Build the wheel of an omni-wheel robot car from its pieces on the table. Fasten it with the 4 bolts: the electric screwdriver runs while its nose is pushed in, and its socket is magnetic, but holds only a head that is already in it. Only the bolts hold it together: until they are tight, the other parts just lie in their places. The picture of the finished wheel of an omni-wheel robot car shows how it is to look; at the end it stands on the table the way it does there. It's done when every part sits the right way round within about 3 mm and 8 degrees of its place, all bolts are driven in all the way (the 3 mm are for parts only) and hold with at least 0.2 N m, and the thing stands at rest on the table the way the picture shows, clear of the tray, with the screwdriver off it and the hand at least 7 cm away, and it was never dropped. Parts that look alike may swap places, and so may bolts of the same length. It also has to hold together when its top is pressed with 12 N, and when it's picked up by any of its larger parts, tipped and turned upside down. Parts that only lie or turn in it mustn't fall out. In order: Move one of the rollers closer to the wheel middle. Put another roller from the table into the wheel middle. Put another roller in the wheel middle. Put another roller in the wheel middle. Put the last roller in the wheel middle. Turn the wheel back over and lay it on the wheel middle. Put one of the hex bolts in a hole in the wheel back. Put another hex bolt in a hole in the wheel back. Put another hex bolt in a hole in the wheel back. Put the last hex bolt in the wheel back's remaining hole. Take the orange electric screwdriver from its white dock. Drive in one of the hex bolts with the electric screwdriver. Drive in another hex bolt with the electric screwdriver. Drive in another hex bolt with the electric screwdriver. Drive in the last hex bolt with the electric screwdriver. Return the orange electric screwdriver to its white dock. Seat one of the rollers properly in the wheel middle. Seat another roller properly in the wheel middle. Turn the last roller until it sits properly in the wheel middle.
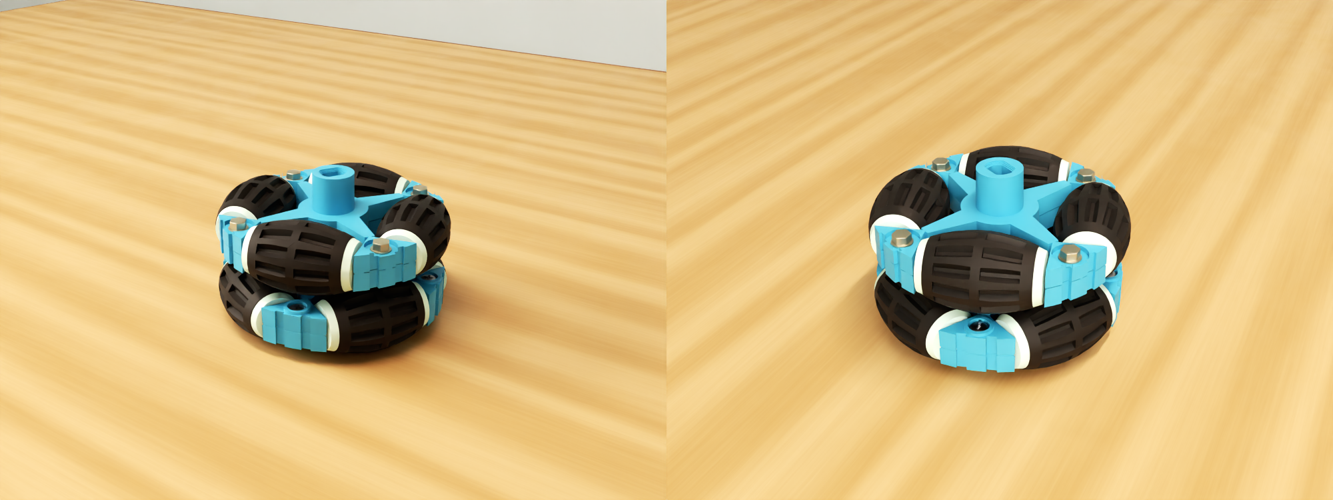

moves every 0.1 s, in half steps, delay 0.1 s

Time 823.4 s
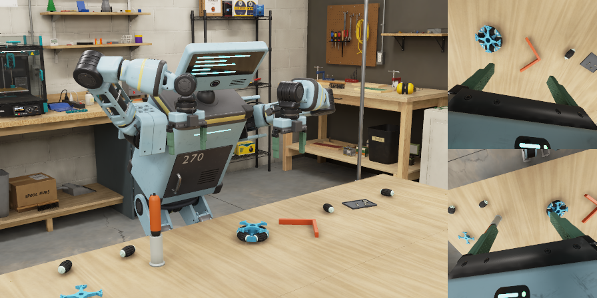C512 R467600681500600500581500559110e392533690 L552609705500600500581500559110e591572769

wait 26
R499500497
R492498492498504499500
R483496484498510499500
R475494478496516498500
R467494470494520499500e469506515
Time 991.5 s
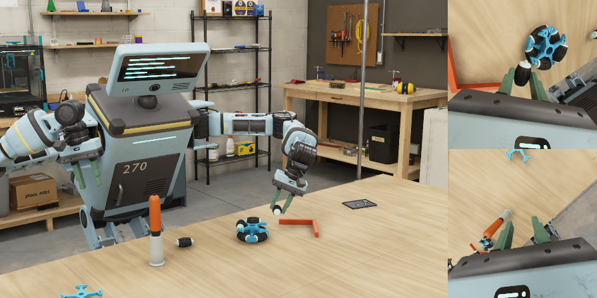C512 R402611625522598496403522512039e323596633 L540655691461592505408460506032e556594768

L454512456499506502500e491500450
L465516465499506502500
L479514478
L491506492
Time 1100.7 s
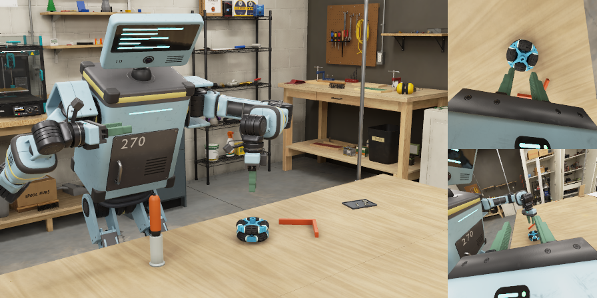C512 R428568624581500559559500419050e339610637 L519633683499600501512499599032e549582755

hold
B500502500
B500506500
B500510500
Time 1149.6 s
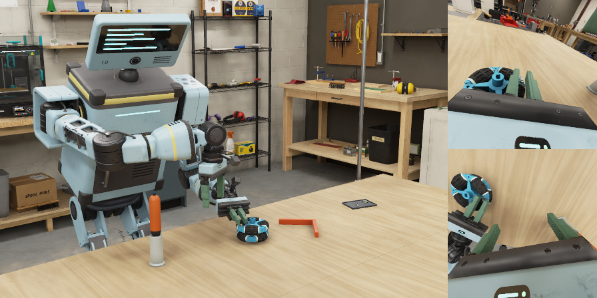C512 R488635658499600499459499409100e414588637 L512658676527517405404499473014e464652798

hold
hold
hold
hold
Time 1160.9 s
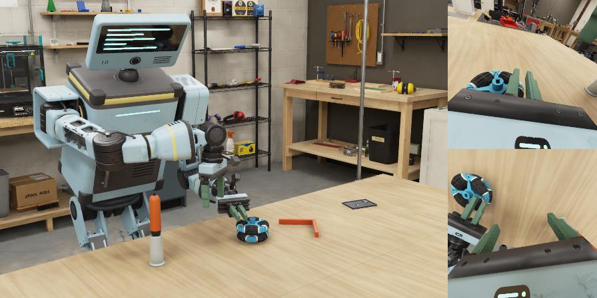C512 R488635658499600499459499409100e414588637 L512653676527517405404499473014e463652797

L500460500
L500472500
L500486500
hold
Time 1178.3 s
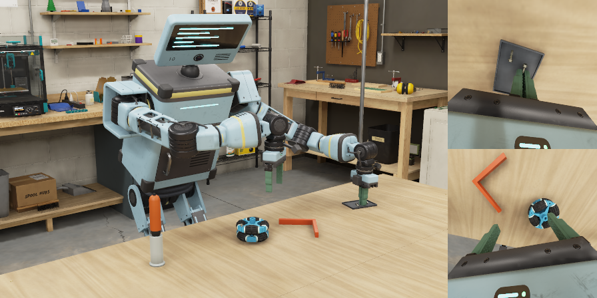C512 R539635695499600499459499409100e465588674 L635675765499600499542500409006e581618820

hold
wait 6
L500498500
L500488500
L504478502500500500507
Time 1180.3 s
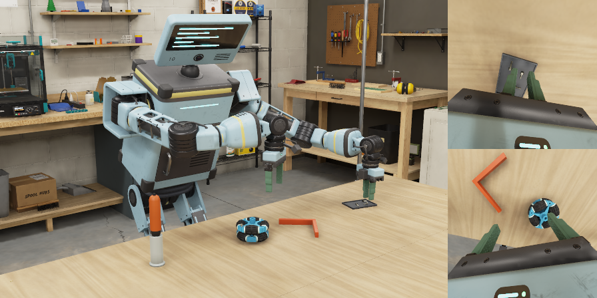C512 R539635695499600499459499409100e465588674 L641670768499600499543500410022e583614819

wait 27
L500500500500502500491
L500504500
L501510498
L499512497500502500500
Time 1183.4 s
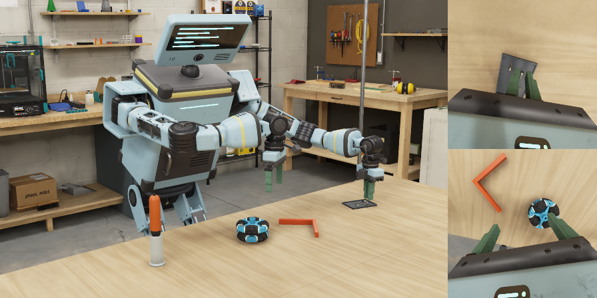C512 R539635695499600499459499409100e465588674 L641670768499600499542500409013e583614819

L498510499
L499508502
L500508500
L500510500
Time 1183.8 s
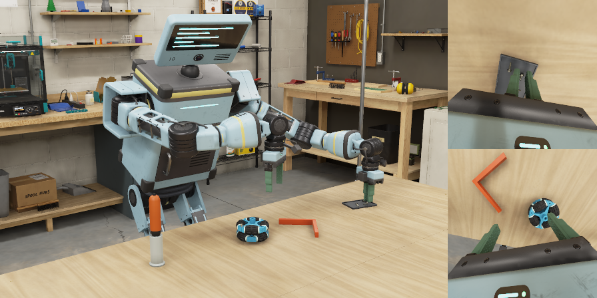C512 R539635695499600499459499409100e465588674 L641672768499600499541500409013e583615818

L500510500
L500508500
L500504500
L501504498
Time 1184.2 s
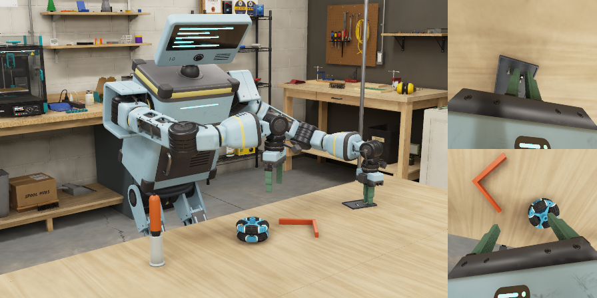C512 R539635695499600499459499409100e465588674 L641674768499600499542500409013e583616818

L501504498
L500504500
L500504500
L500504500
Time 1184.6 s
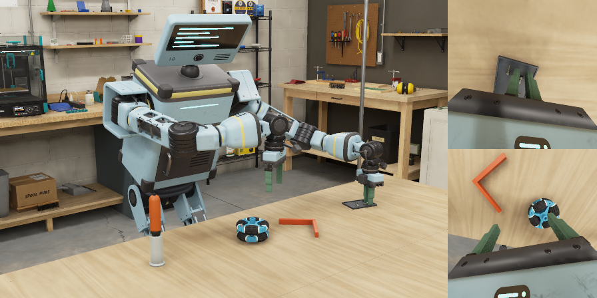C512 R539635695499600499459499409100e465588674 L641675768499600499542500409013e583616817

L500504500
L500500500
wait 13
L500500500500500500487
hold
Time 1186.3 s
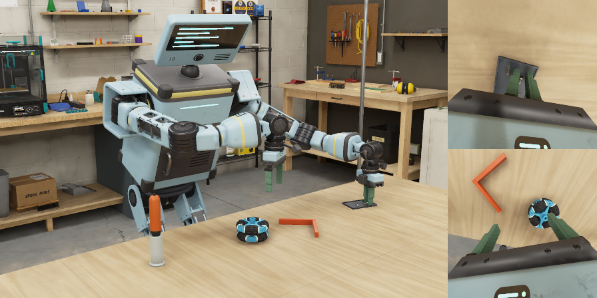C512 R539635695499600499459499409100e465588674 L641675768499600499542500409013e582616817

hold
hold
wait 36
R488496493500508500500 L498486499498502499500
R473490482500520500500 L498466499497506501500
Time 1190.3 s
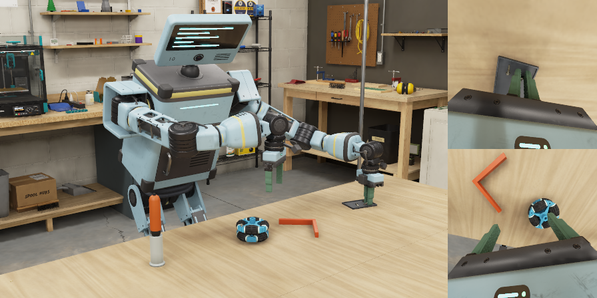C512 R539635695499600499458499409100e465588674 L641675768499600499541500409008e583616817

R461486474500532500500 L493446497496514505500
R455484469500542500500 L487434490492522508500
R447480466500552500500 L471430476489530510500
R445480465500560500500e447480461 L452432459484538512500
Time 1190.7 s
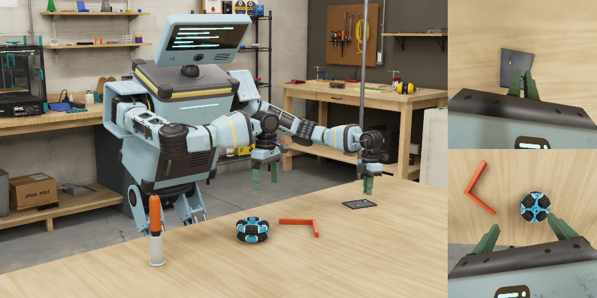C512 R530631689500600499435499424100e458588668 L639663766495600495529496404008e584612820

R445480465502564501500 L435452445479544513500
R447480466502562501500 L424474438477546512500
R448484469499556502500e449482473 L418490433475548511500
R450482469499550502500e450468474 L416496432471552511500
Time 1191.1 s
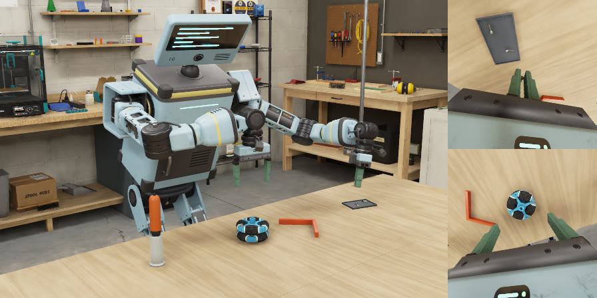C512 R519627681500600500408500462100e446586661 L625653754483597483497482402008e584612821

R456482472502540501500 L416498432467554510500
R464486478502530501500 L418498433464554506500e481534483
R478490486500518500500 L418496433461552505500
R492496494 L419496436459552504500
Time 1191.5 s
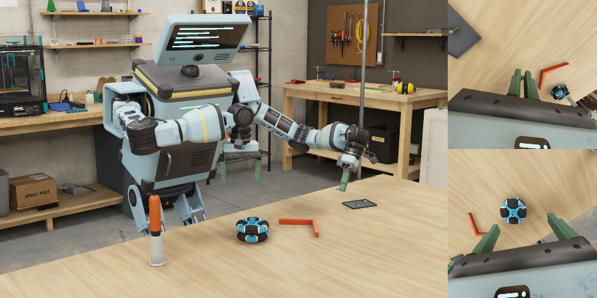C512 R510624675499600500401500489100e436581656 L606653738468590469460458419008e581618818

R498500499 L419498436458550501500
L419498436457548499500
L421496437453546497500
L423496438451544496500e467540475
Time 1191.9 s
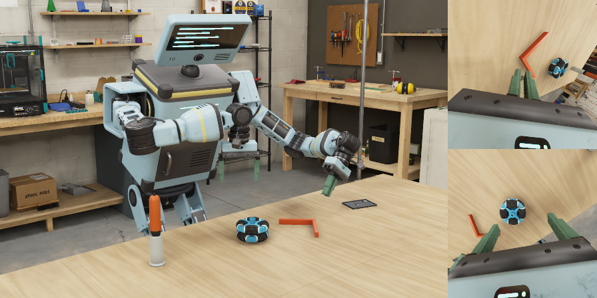C512 R509623675499600500400499490100e435581655 L588652723454577456435437457008e576625814

L423494438449542493500
L423494436447538492500
L422494435448536490500
L422492435446534489500
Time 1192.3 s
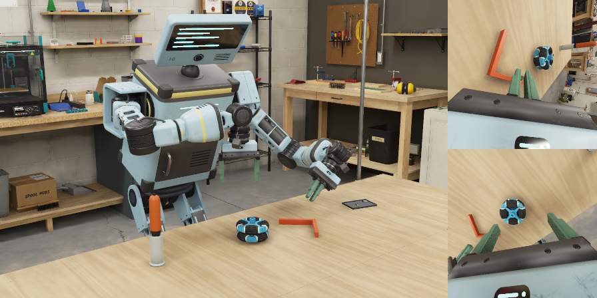C512 R509623675499600500401499490100e435581655 L571651709442561445425434506008e569633808

L419492436444530488500e453536464
L419494436445528487500
L419494436446524485500
L419494436447520486500
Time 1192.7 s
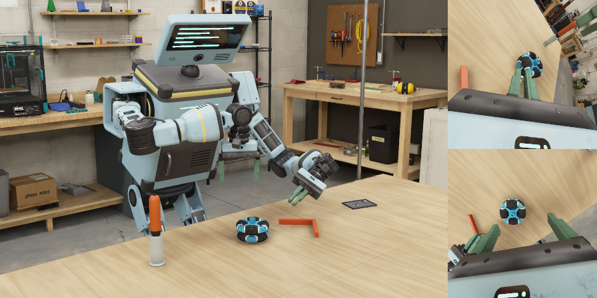C512 R509623675499600500401499490100e435581655 L553649694434542438426453548008e560640800

L420498439451516487500
L422498439453514488500e442522457
L430506445459510489500
L442514453467506490500
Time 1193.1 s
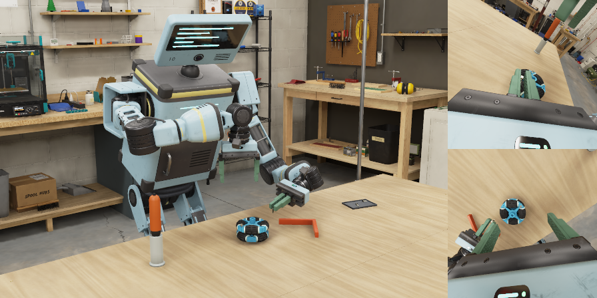C512 R509624675499600500401499490100e435581655 L535648680429524434430483569008e548646790

L456520465475504491500
L468524477483504495500
L483520488490502498500
L493510495496500498500
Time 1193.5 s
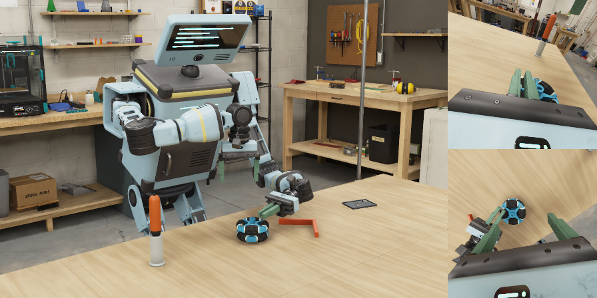C512 R509623675499600500401499490100e435581655 L526652674428517433431499573008e540647784

hold
hold
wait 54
L502502501
L503506499
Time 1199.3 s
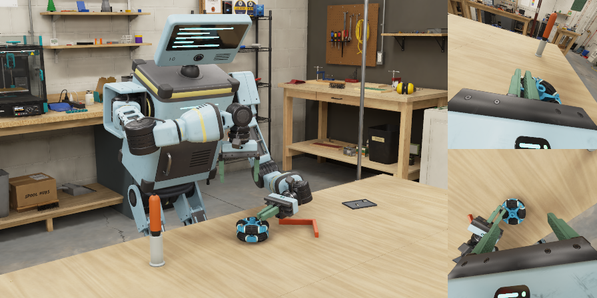C512 R509623675499600500401499490100e435581655 L526653673428517432431500573008e540648784

L504508500
L504508500
L502508501
L500506500
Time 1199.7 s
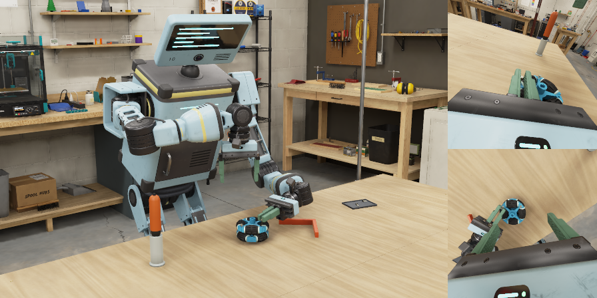C512 R509623675499600500401499490100e435581655 L527655673428517432431500573008e540647784

L500506500
L500506500
L500506500
hold
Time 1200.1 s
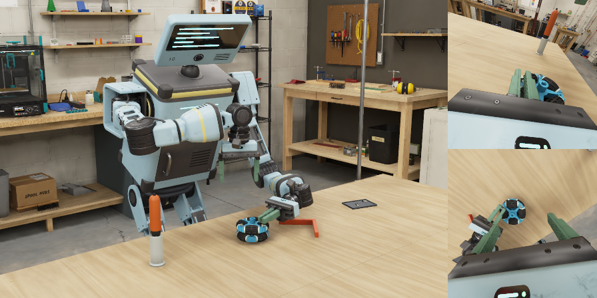C512 R509623675499600500401499490100e435581655 L527656673428517432431500573008e540648784

L500504500
L500506500
L500506500
L500500500500500500500
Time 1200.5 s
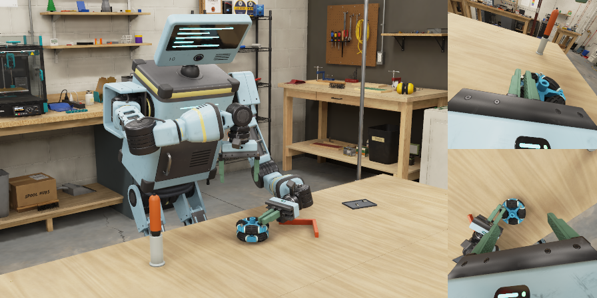C512 R509623675499600500401499490100e435581655 L527657673428516432431500573008e539648784

hold
hold
hold
hold
